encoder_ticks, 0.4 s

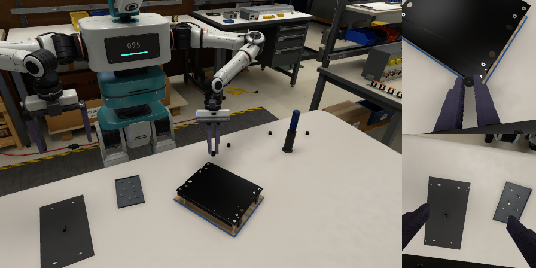R joints 119 67 -111 119 -77 90 -130, 379 -302 261, 0 0 -100, 0 100 0, 128. L joints 88 60 -113 127 -128 56 -122, 436 203 103, 39 -16 -91, -38 -93 0, 16. Torso joints 389. Base. Camera 1187 -244 782, -73 38 -57, 45 89 2
3404,2810,789,3407,1169,3074,574,128,3046,2736,768,3495,588,2688,655,16,389,0,0,2048

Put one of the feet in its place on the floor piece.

3401,2811,787,3408,1166,3071,574,128,3061,2720,738,3450,660,2600,461,0,391,0,0,2048
